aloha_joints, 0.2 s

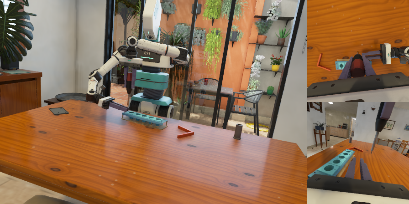R joints 39 30 -59 70 -44 60 -102, 469 16 100, -6 98 -18, 100 7 3, 16. L joints 96 14 -84 73 -86 100 61, 517 52 263, -1 1 -100, 2 -100 -1, 34. Torso joints 373. Base. Camera 1725 634 500, -92 -32 -23, -35 93 10
[1.680, 0.242, -1.463, 1.274, -1.502, 1.739, 1.069, 0.27, 0.683, 0.520, -1.024, 1.218, -0.777, 1.044, -1.774, 0.13, 0.373, 0.000, 0.000, 0.000]

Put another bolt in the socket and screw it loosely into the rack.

[1.669, 0.290, -1.458, 1.412, -1.492, 1.733, 1.160, 0.00, 0.735, 0.617, -1.109, 1.348, -0.835, 1.066, -1.704, 0.13, 0.372, 0.000, 0.000, 0.000]
